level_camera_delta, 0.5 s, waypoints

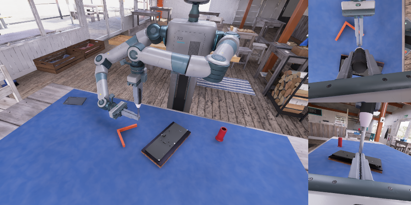R -75 613 646, 89 1 -45, -45 0 -89, 3. L -67 474 643, 0 100 0, 35 0 94, 32. Base. Camera 726, 3 61 79, 100 -4 0

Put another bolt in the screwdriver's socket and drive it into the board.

R500498500499500499503 L500503500500500500490 B500500500
